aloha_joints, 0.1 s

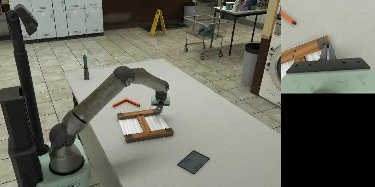R joints -6 49 19 77 5 41 -53, 665 267 41, 13 37 -92, 92 -40 -2, 6. Torso joints 405. Base. Camera -37 -1059 919, 35 82 -45, 92 -39 0
[-0.099, 0.861, 0.337, 1.344, 0.096, 0.724, -0.932, 0.06, 0.405, 0.000, 0.000, 0.000]

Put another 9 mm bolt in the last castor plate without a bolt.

[-0.143, 0.874, 0.296, 1.301, 0.064, 0.779, -0.888, 0.00, 0.405, 0.000, 0.000, 0.000]
